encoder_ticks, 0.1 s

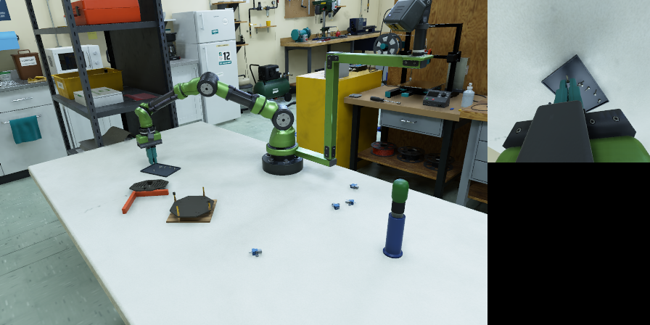R joints 35 57 -21 61 -3 77 19, 392 -401 39, -1 0 -100, -99 10 0, 6. Camera 946 965 590, -56 -73 -38, -77 63 -6
2445,2696,1808,2744,2017,2922,2265,6

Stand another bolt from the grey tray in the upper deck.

2395,2635,1802,2782,1954,2903,2193,4
